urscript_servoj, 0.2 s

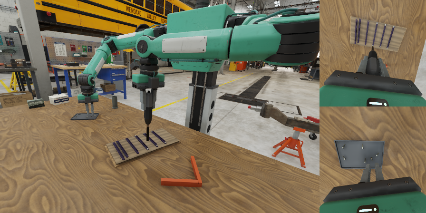R joints 71 67 -109 94 -102 55 153, 505 -468 799, 0 0 -100, -86 52 0, 14. L joints 77 26 -90 107 -103 88 -25, 509 45 975, 1 0 -100, -96 28 -1, 30. Torso joints 727. Base. Camera 887 406 1155, -74 -59 -33, -64 77 4
servoj([1.2478, 1.1637, -1.8992, 1.6365, -1.7787, 0.9583, 2.6701]) # right
rq_move(222) # right
servoj([1.3372, 0.4609, -1.5678, 1.8713, -1.8059, 1.5316, -0.4441]) # left
rq_move(186) # left
set_torso([0.727])
set_base([0.000, 0.000, 0.0000])

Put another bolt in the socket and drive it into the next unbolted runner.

servoj([1.2463, 1.1642, -1.8985, 1.6345, -1.7740, 0.9566, 2.6667]) # right
rq_move(233) # right
servoj([1.3384, 0.4608, -1.5670, 1.8722, -1.8048, 1.5329, -0.4437]) # left
rq_move(209) # left
set_base([0.000, 0.000, 0.0001])
